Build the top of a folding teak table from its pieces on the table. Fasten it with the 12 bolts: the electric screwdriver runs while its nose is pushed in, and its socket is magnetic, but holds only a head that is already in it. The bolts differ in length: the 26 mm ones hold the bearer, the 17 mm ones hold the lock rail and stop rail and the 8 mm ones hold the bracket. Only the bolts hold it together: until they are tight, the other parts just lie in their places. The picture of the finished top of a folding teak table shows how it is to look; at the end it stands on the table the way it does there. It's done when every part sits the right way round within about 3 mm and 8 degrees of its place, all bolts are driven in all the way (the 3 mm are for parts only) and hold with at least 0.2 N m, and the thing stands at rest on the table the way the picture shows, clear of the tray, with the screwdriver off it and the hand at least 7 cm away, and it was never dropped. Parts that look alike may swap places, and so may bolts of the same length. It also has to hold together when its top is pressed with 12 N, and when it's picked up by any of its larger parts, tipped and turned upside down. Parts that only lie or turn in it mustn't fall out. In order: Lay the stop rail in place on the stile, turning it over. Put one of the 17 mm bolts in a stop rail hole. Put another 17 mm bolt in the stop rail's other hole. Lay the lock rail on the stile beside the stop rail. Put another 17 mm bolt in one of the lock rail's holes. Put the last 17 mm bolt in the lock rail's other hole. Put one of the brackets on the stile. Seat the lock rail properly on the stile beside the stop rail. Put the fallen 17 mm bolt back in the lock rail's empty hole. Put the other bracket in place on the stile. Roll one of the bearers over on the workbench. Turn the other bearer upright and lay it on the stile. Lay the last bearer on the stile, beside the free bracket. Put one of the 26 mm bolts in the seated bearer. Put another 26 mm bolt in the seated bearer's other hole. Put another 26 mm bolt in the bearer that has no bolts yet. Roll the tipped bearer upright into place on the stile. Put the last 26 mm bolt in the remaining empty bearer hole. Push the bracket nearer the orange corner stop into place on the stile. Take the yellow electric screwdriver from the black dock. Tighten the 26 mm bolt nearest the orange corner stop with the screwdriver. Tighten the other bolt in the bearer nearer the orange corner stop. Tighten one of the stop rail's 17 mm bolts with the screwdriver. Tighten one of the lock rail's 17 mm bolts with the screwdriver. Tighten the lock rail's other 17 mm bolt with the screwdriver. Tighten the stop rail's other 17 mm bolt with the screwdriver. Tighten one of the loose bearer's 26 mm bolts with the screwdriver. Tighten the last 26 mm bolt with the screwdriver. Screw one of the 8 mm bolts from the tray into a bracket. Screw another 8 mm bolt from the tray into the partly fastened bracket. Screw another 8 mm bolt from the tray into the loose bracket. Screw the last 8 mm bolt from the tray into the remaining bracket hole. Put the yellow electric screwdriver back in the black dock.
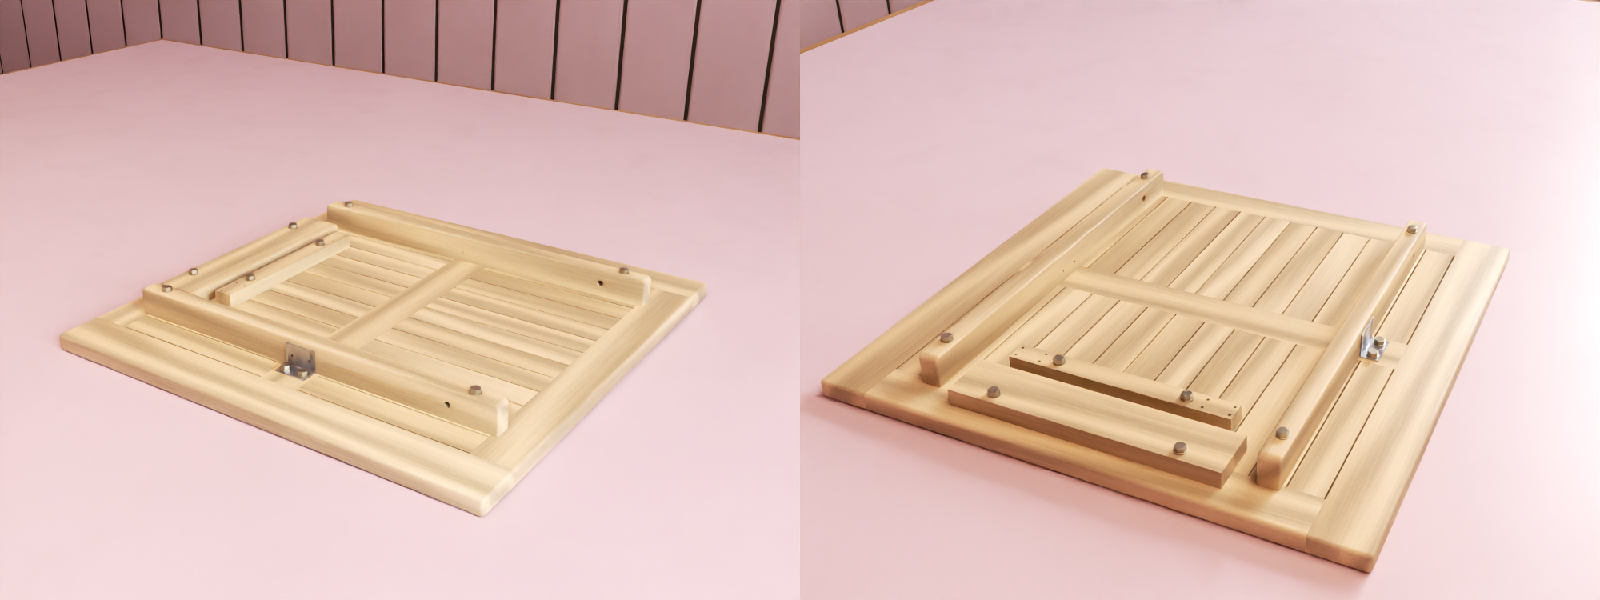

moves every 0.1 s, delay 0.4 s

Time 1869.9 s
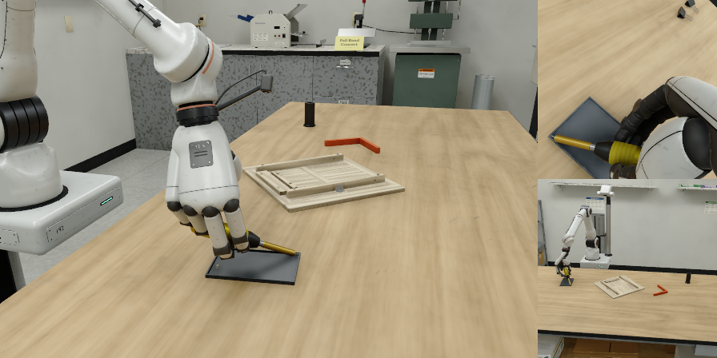C520 R482587419514592538504537407025t521543676i533590678m508589678r486561579l468560572e387467471

R504499499500497501500
R504499499500497501500
R504499499500498501500
R503499499500498501500
R503499499500497501500
R504500500499498501500
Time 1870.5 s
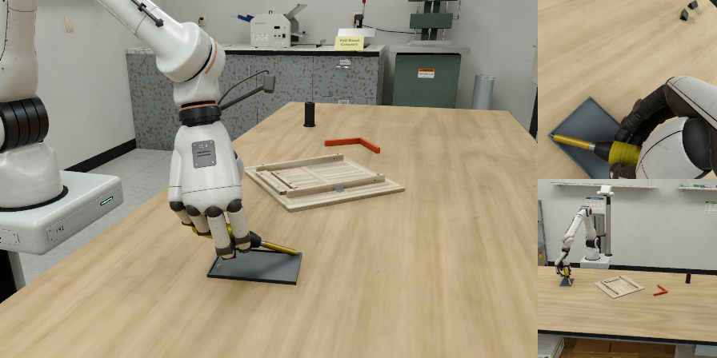C520 R482586419512592538506537407025t521543676i533590678m508589678r486561579l468560572e388468470

R503500501499499501500
hold
R502501501
R502501501
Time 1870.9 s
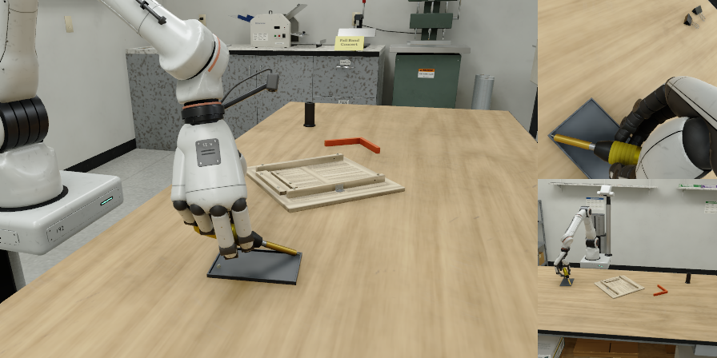C520 R483586418509592538509538408025t521543676i533590678m508589678r486561579l468560572e389468470

hold
hold
hold
hold
